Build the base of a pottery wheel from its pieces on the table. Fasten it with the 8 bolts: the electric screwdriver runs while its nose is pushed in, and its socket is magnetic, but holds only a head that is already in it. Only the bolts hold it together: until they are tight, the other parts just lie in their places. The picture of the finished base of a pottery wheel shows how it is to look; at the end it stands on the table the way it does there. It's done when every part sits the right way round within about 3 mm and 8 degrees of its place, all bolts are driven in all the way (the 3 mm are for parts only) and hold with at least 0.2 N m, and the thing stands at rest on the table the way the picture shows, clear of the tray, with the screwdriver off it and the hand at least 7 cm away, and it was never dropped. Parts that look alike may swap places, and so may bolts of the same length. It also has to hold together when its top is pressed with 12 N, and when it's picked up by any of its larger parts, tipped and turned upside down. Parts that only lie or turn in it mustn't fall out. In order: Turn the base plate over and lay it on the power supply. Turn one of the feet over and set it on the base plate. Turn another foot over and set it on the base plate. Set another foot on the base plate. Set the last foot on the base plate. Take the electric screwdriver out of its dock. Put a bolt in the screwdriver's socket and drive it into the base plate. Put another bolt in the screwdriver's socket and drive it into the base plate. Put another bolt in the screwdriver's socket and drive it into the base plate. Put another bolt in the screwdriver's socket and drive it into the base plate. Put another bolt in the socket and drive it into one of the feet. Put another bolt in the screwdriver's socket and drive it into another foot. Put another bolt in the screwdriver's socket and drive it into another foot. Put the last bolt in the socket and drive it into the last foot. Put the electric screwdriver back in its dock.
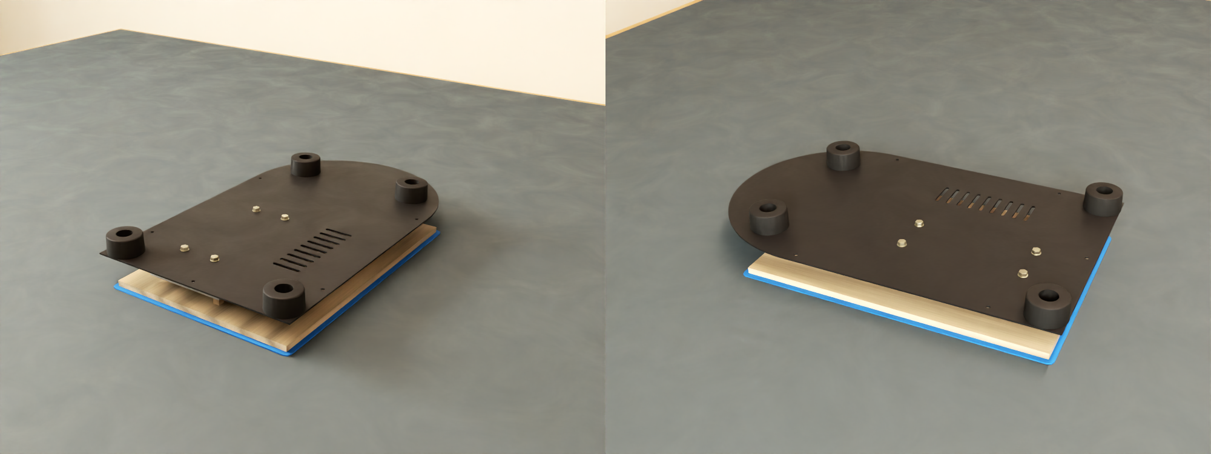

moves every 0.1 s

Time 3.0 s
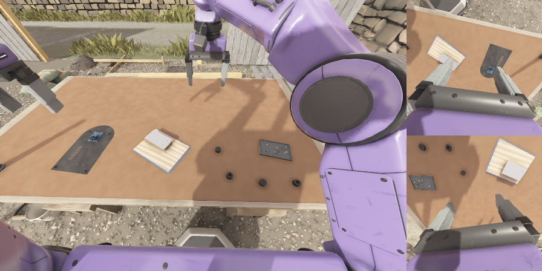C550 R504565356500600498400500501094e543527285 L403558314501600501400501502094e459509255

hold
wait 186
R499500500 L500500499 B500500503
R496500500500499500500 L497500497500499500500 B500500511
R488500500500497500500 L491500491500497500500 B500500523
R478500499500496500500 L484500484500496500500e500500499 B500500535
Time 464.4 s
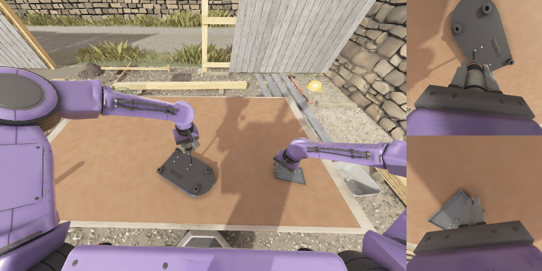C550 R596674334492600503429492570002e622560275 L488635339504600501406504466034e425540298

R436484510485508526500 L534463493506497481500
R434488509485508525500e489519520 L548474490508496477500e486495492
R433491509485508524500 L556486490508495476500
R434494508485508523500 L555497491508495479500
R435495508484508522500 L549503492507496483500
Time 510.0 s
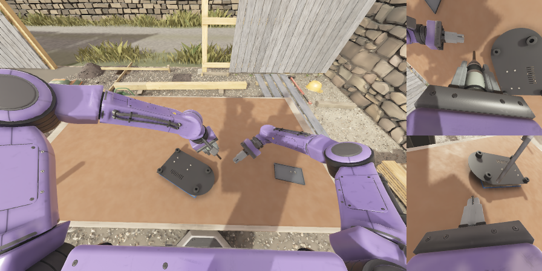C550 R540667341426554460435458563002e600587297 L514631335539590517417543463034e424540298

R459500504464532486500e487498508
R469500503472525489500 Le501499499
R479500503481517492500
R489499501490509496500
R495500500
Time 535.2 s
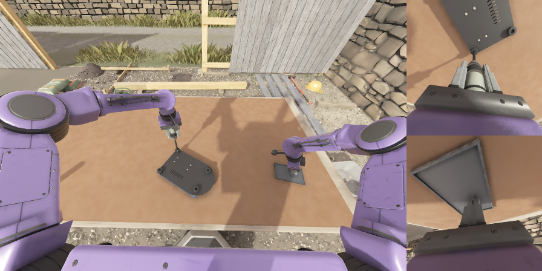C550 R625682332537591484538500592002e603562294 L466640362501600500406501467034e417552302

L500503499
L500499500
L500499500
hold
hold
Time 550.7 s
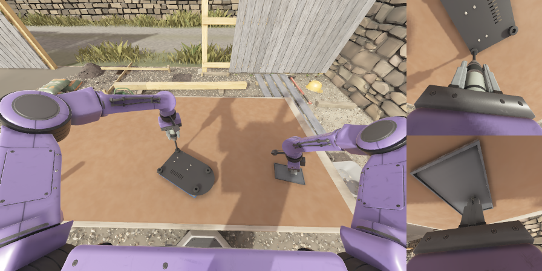C550 R625682332537591484538500592002e603562294 L466642362501600500406501467034e418552302

hold
hold
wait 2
L500500500
L500501500
L500503500
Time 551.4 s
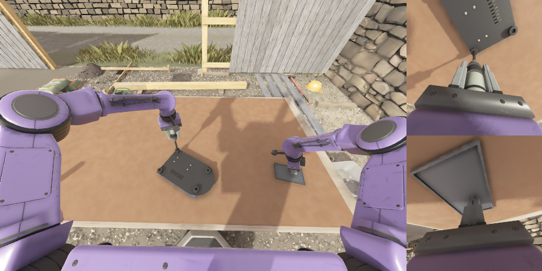C550 R625682332537591484538500592002e603562294 L466642362501600500406501467034e418552302

L500504501
L500499500
hold
hold
hold
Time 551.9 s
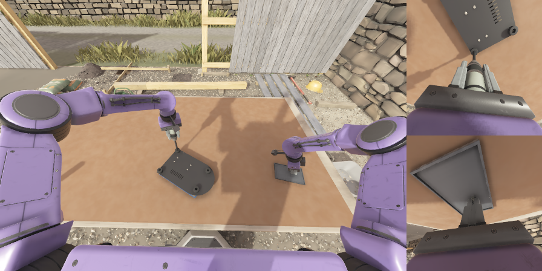C550 R625682332537591484538500592002e603562294 L466642362501600500406501467034e418552302

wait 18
L500498500
hold
L500497500
hold
L500498499
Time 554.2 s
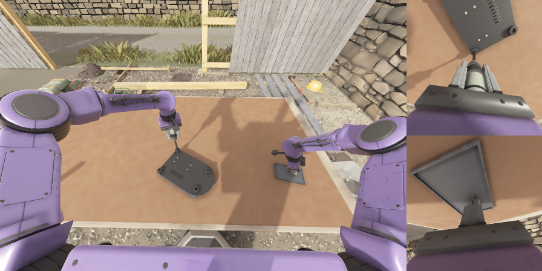C550 R625682332537591484538500592002e603562294 L466642362501600500406501467034e418552302

hold
L499500499
L499502499
L499503499
L500505499
L500499500
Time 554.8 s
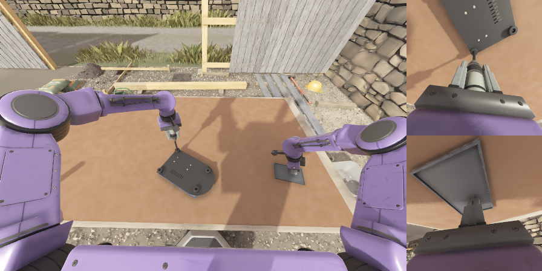C550 R625682333537592484538500592002e603562294 L466642362501600500406501467034e417552303

hold
hold
hold
hold
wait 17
L500497500
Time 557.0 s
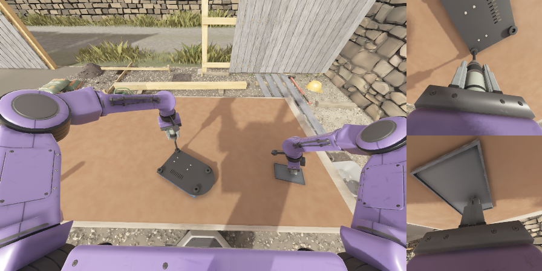C550 R625682332537591484538500592002e603562294 L466642362501600500406501467034e418552302

hold
hold
hold
L501499499
L501501499
L501502499
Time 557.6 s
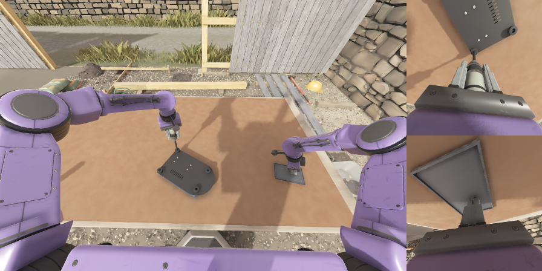C550 R625682332537591484538500592002e603562294 L466642362501600500406501467034e418552302

L501504500
L500504500
L500499500
hold
hold
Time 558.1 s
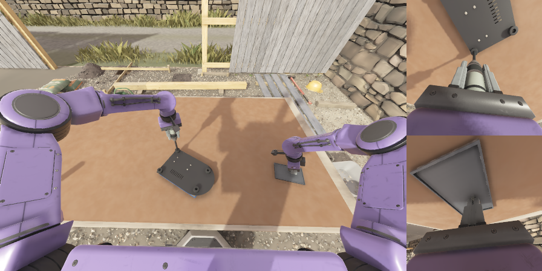C550 R625682332537591484538500592002e603562294 L466642362501600500406501467034e418552302

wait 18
L500498500
L500497500
L500496500
hold
hold
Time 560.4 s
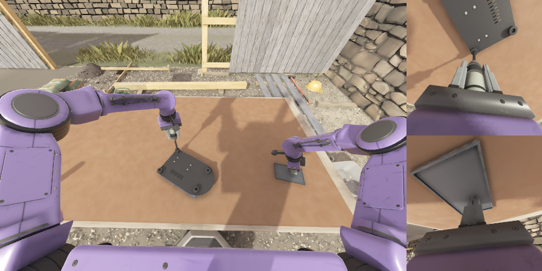C550 R625682332537591484538500592002e603562294 L466641362501600500406501467034e418552302

hold
L500500499
L501501499
L501502499
L500504500
L500504500
L500499500
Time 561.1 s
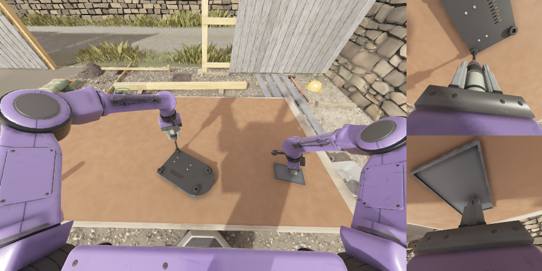C550 R625682332537592484538500592002e603562294 L466642362501600500406501467034e418552303

hold
hold
hold
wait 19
L500498500
L500497500
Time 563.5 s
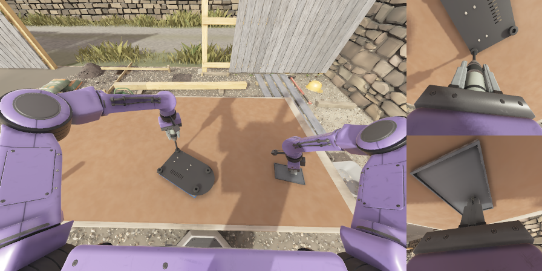C550 R625682332537591484538500592002e603562294 L466642362501600500406501467034e418552302

hold
hold
hold
L500500499
L500501499
L500502499
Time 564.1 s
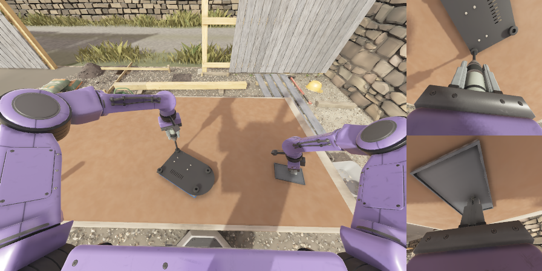C550 R625682332537591484538500592002e603562294 L466642362501600500406501467034e418552302

L500503500
L500499500
hold
hold
hold
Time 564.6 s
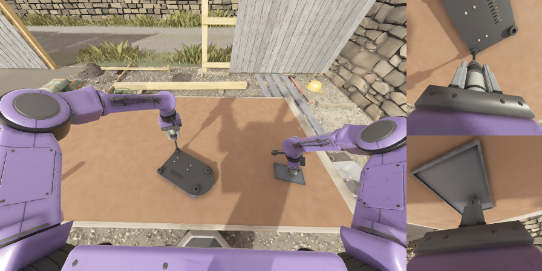C550 R625682332537591484538500592002e603562294 L466642362501600500406501467034e418552302

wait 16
L500500499
L500503499
L500504499
L500506499
hold
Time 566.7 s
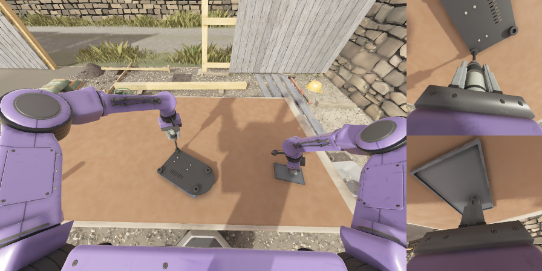C550 R625682333537592484538500592002e603562294 L466643362501600501406501467034e418552303

L500505500
hold
hold
hold
L500504500
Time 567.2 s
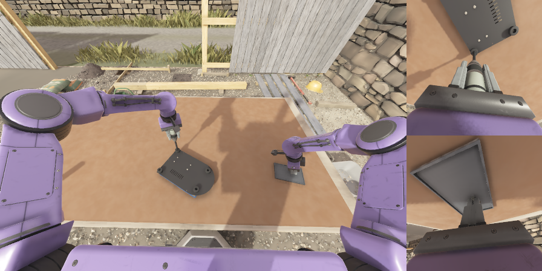C550 R625682333537592484538500592002e603562294 L466643362501600500406501467034e419552303

hold
hold
hold
hold
L499502500
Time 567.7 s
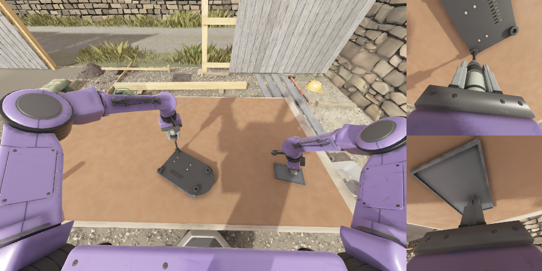C550 R625682333537592484538500592002e603562294 L466643362501600500406501467034e419552303

L499500500
L499498500
L500499500
hold
hold
hold
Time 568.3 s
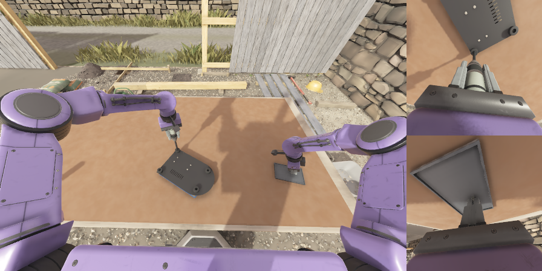C550 R625682332537591484538500592002e603562294 L466642362501600500406501467034e419552303

hold
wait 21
L500502500
L500504500
L500505500
L500506500
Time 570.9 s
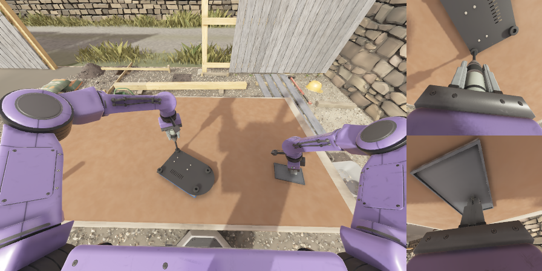C550 R625682333537592484538500592002e603562294 L466643362501600500406501467034e419552303

hold
hold
hold
hold
L499504500
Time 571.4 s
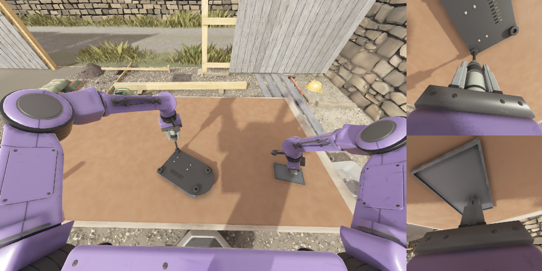C550 R625682333537592484538500592002e603562294 L466643362501600500406501467034e419552303

hold
hold
L500504500
hold
hold
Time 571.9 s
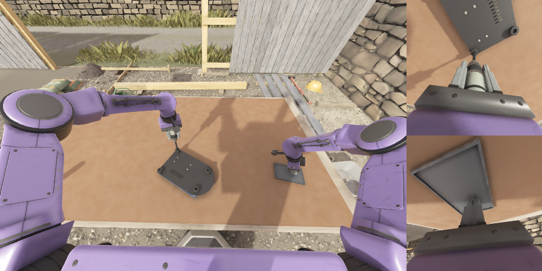C550 R625682333537592484538500592002e603562294 L466643362501600500406501467034e419552303

L500504500
hold
L500504500
hold
L500504500
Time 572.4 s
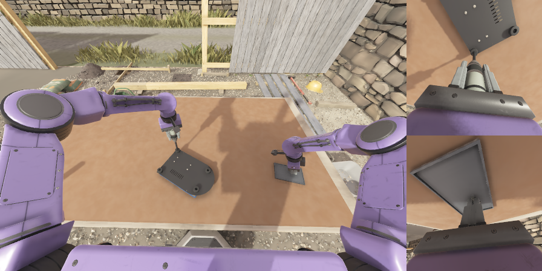C550 R625682333537592484538500592002e603562294 L466644362501600500406501467034e419552303

hold
hold
L499504500
hold
hold
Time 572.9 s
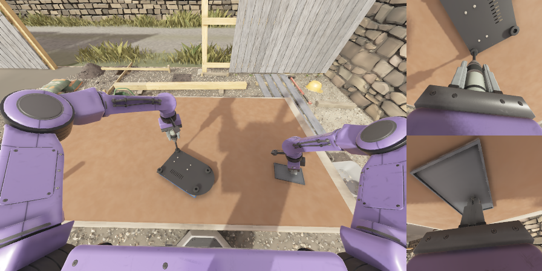C550 R625682333537592484538500592002e603562294 L466644362501600500406501467034e419552303

hold
hold
hold
hold
hold
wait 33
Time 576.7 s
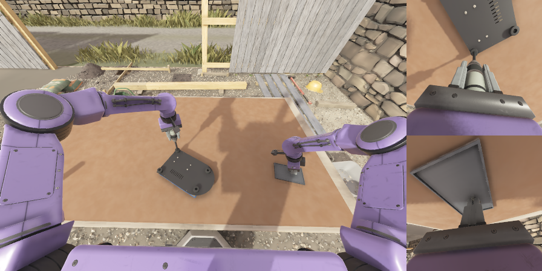C550 R625682333537592484538500592002e603562294 L466644362501600500406501467034e419552303

hold
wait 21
R499496500 L500501500
R498491501499500501500 L500497500
R487485503497497505500 L499490500
R473481506494494511500 L500484499
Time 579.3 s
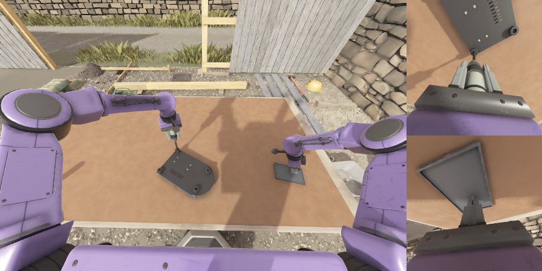C550 R623679333535592483537503593002e603560293 L466643362502600500406501467034e419552302

R456480509492491517500e508495493 L503471497500500498500e493488493
R446481510490489521500 L509461492502499495500
R439485510490488523500 L523460484503498491500
R435488509491488524500e503509501 L538465476504498487500
R433491507493488525500 L549475470504498485500e489486487
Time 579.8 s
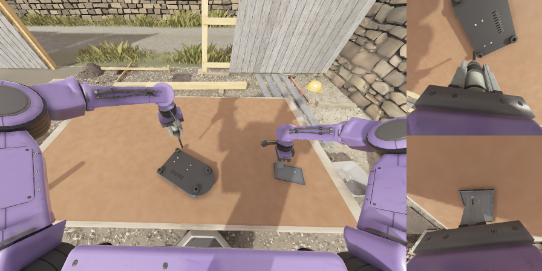C550 R600672337510596475517523596002e605560292 L474629357512599504407513465034e415545298

R432492506494488525500 L554484468504498485500
R432493506496488526500 L557492467504498486500
R430493507497488526500 L558498467504498487500e508492499
R430496506499489526500 L559503467504497488500
R431498505500489526500e496520506 L558506468504497489500
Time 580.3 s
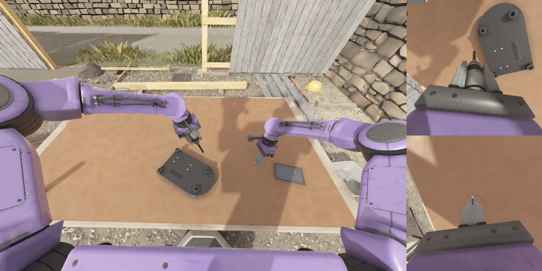C550 R571669339481593469491530595002e604565294 L498626344530595511412532464034e416540296

R432498505502490527500 L555507470504497490500
R432497505503490527500 L550506473504497490500
R432496505505490528500e496525505 L538507481503498493500e522494503
R432497504506490528500 L524511489502499495500
R436498504508492528500 L511509496
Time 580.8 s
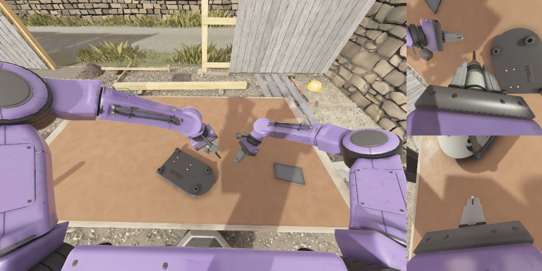C550 R542667341451581468467516593002e602574297 L514630336539591516417542463034e425537297

R441499504508493526500
R454498504507495521500
R468498503506497515500e498520500
R482499501504499509500
R492500500
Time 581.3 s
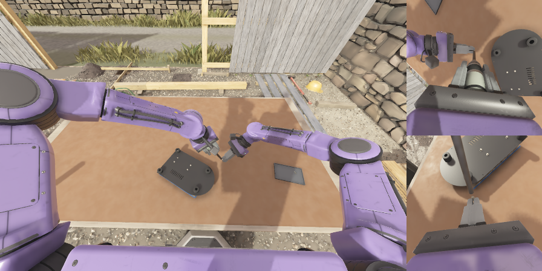C550 R527667343435570471459499591002e600583297 L515631335540590516418543463034e427538297

hold
R499499500500500501500 L500499500
hold
hold
hold
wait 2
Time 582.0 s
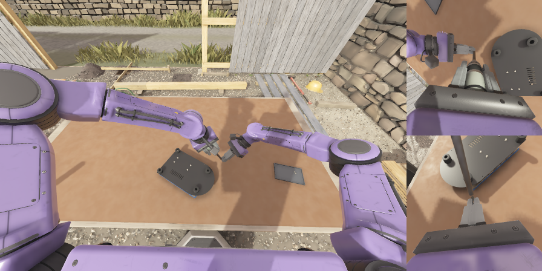C550 R527667343434569472459499591002e601584297 L515631335539590516418543463034e427538297

hold
hold
hold
hold
R500500500
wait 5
L500500500
L499502500
L500504501
L501505501
L502505501
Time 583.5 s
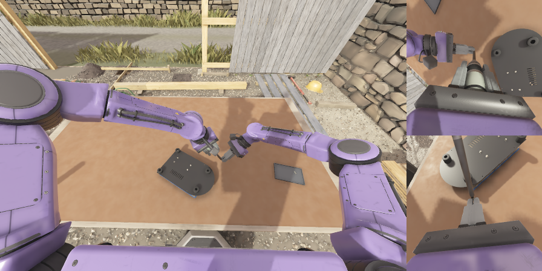C550 R527667343434569472459499591002e601584297 L515633336539590516418543463034e427538298

L502504500
L502504500
L500499499
L499498499
hold
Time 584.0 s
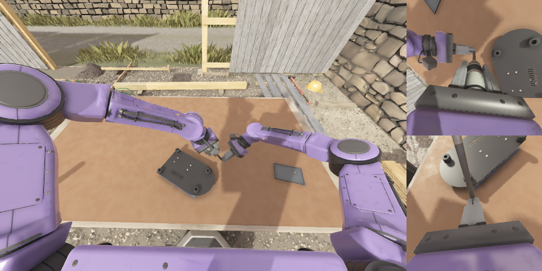C550 R527667343434569472459499591002e600584297 L516633336540590516418543463034e428538298

hold
hold
hold
hold
hold
hold
R500499500
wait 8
L500500499
L501501500
hold
L502501501
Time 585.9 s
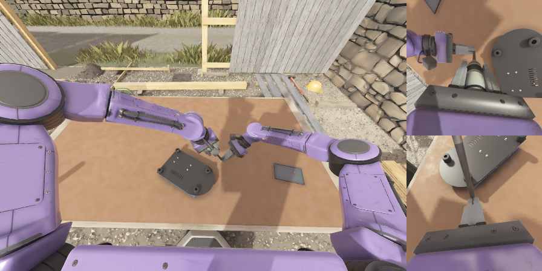C550 R527667343434569472459499591002e600584297 L516634336539590516418543463034e428538298

L502500501
L503500501
L503499501
L503499501
L505498502499500503500
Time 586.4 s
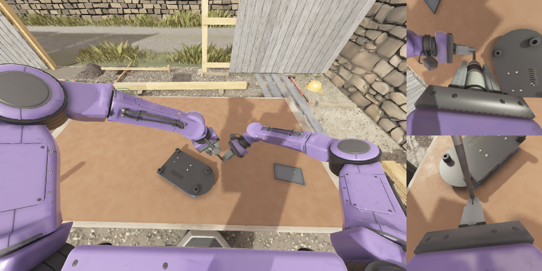C550 R527667343434570472459499591002e600584297 L516633336539591516417542462034e429539299

L508498503498500507500
L512497505496500511500
L514496506495500513500
L515496507494500514500
L514497506495501513500
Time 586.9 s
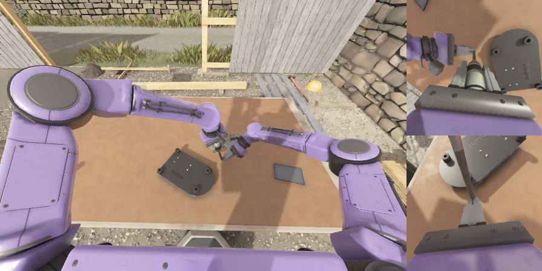C550 R527667343434570472459499591002e600584297 L521632339523597508411524460034e439540300

L510498504499512510500
L505500502504528507500e506513507
L501500500508546505500
L499501499509558504500e487521511
L499500499510562504500
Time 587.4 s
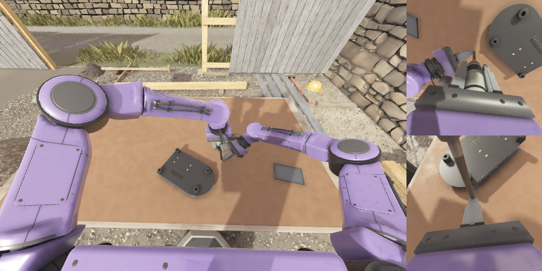C550 R527667343434570472459499591000e600584297 L522632338516599506402515512034e443545303

R500499499 L500500500510561504500e487522509
L500499500508550503500
L500499500506537502500
L500499500503521501500
L500499500502510500500
